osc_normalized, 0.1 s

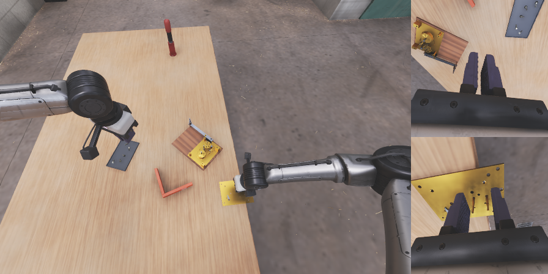R 359 -150 36, 0 0 -100, 14 -99 0, 34. L 448 248 292, 0 0 -100, 34 94 0, 9. Base. Head 2 62. Camera 224 2 717, 47 2 -88, 3 -100 0

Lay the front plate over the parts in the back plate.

[-0.003, -0.002, 0.004, 0.013, 0.002, 0.000, 1.00, 0.000, 0.000, 0.000, 0.000, 0.000, 0.000, 0.80, 0.000, 0.000, 0.000, 0.000, 0.000]
